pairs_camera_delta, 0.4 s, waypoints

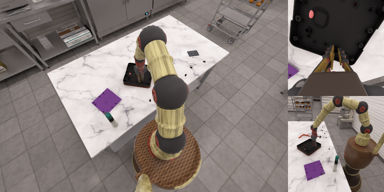R -31 -149 1135, 0 48 88, 96 -23 13, 14. Base. Camera 982, 0 -48 -88

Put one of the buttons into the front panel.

position x=+0 y=+1 z=+3 grip=-5
